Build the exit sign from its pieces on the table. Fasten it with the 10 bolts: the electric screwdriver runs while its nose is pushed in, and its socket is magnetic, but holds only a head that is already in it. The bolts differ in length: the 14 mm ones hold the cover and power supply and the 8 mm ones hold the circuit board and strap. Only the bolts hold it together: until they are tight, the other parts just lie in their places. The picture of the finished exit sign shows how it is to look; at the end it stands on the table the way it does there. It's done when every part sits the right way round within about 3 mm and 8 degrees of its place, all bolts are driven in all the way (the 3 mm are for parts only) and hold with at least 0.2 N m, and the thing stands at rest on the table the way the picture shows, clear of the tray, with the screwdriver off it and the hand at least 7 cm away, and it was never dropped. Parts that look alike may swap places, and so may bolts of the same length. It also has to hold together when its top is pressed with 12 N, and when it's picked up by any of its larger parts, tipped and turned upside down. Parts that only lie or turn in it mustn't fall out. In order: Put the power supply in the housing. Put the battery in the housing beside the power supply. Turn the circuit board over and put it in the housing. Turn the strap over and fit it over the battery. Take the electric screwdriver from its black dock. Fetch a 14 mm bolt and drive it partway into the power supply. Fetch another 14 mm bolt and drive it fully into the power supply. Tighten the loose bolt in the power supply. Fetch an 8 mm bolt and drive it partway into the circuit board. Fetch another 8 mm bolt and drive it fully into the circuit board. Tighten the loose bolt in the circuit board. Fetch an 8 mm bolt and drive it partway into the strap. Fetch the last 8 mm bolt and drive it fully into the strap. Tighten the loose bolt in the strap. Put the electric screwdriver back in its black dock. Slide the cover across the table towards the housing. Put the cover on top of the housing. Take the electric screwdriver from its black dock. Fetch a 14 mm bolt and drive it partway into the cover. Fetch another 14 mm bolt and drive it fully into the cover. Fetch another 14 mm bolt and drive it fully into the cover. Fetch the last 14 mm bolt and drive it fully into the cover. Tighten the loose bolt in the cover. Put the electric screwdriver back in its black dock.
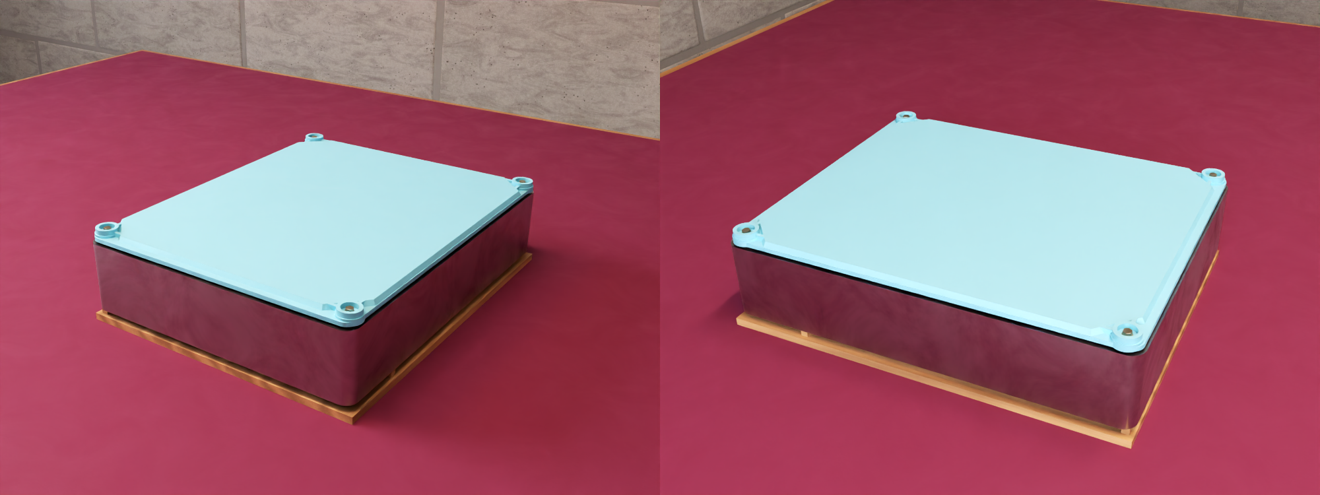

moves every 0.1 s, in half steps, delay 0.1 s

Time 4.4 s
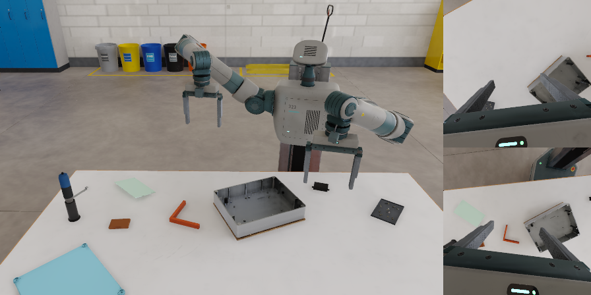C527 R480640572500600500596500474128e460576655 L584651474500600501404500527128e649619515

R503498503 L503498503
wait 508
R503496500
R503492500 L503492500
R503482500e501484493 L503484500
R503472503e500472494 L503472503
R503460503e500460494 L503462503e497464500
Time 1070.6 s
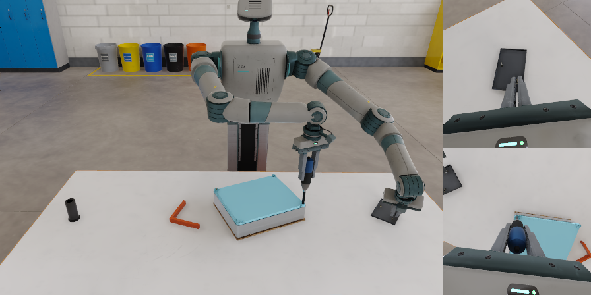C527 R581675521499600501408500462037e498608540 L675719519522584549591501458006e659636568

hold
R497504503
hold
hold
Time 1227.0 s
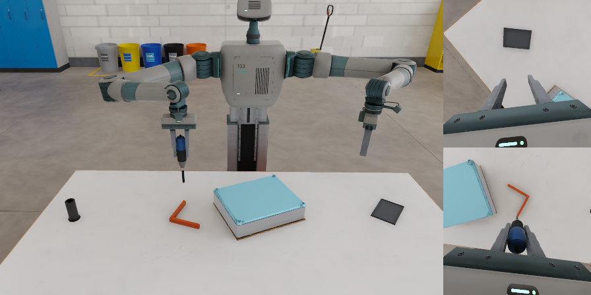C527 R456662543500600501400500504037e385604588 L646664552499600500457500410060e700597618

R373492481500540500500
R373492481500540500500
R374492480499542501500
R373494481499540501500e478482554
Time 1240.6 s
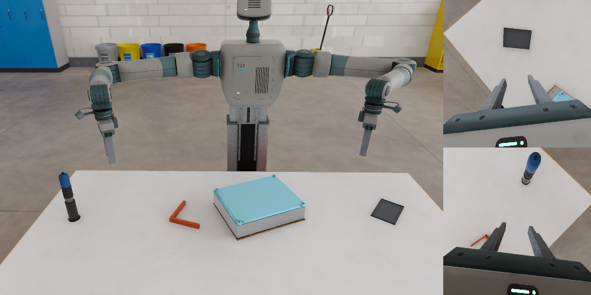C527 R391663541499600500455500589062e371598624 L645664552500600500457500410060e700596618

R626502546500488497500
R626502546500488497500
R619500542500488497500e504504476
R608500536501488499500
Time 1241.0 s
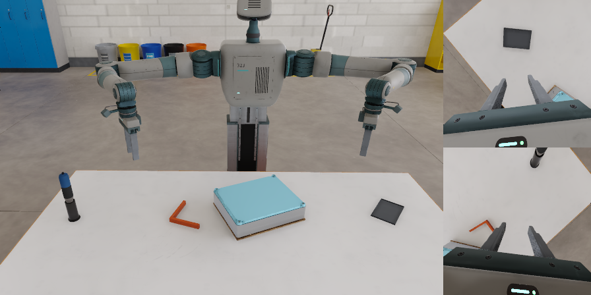C527 R412664548499600499449500586062e371598624 L645664552500600500457500410060e700596618

R585500528501490499500
R558500521
R534498514
R518498510500498497500
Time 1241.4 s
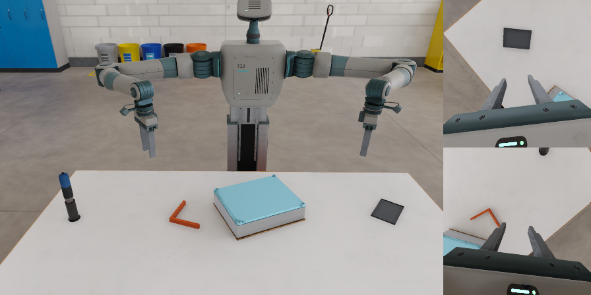C527 R425664553499600500444500583062e372599620 L646664552499600500457500410060e700597618

hold
hold
hold
hold
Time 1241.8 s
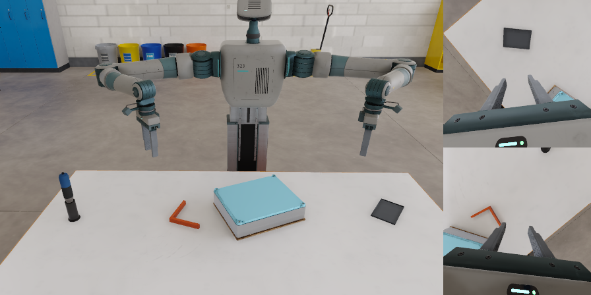C527 R426664554500600500444501583062e372599619 L645664552500600500457500410060e700597618

hold
hold
hold
hold
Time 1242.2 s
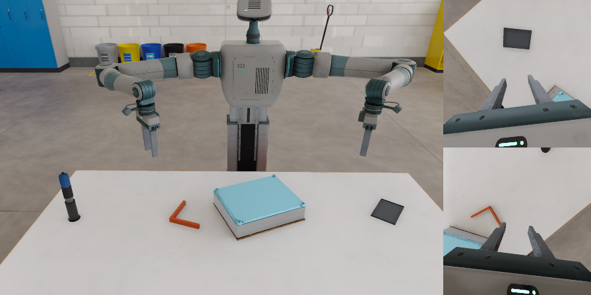C527 R426664553501600500444501583062e372599619 L646664552500600500457500410060e700597618

hold
hold
hold
hold
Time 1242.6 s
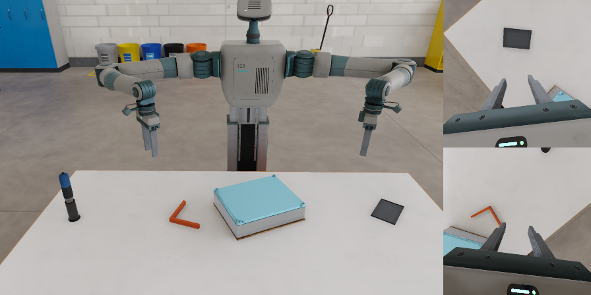C527 R426664554501600500444501583062e372599619 L646664552500600500457500410060e700597618

done
